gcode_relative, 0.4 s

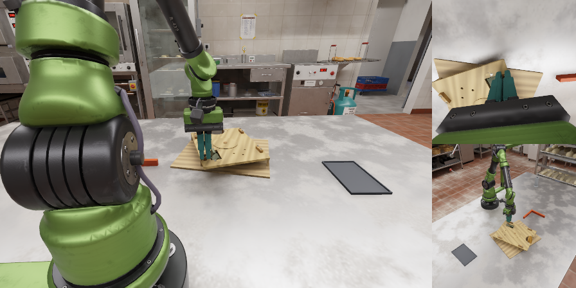R 311 -104 59, 0 -1 -100, -8 100 0, 6. Camera -174 -122 314, 90 -2 -43, -3 -100 -1

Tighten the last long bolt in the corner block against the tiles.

G91 G1 X1.2 Y3.4 Z0.0 A-0.3 B0.0 C-33.1 S6.2
